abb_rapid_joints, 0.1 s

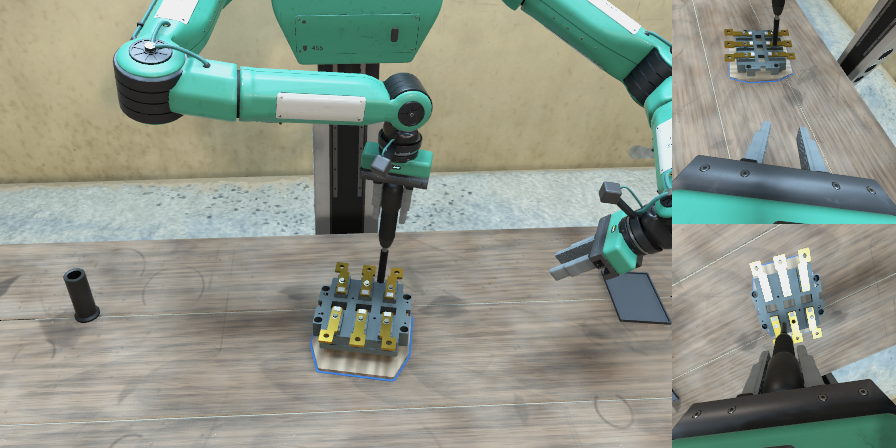R joints 79 12 -98 106 -103 86 -69, 445 40 252, 0 -6 -100, -26 -96 6, 35. L joints 45 51 -54 79 -72 92 -100, 545 315 210, -35 -60 -72, -87 49 1, 36. Torso joints 790. Camera 1297 -93 864, -80 4 -60, 5 100 0
T_ROB_R: MoveAbsJ [78.7,12.4,-98.1,106.4,-103.2,86.4,-69.2], vmax, fine, tool0;
T_ROB_R: g_MoveTo 35.0;
T_ROB_L: MoveAbsJ [44.9,51.3,-53.9,79.2,-72.1,91.7,-100.4], vmax, fine, tool0;
T_ROB_L: g_MoveTo 35.7;
Set_torso [790.5];

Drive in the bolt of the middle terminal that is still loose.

T_ROB_R: MoveAbsJ [79.4,12.1,-98.9,106.0,-101.7,88.8,-69.3], vmax, fine, tool0;
T_ROB_R: g_MoveTo 0.4;
T_ROB_L: MoveAbsJ [44.9,51.2,-53.9,79.2,-72.1,91.6,-100.6], vmax, fine, tool0;
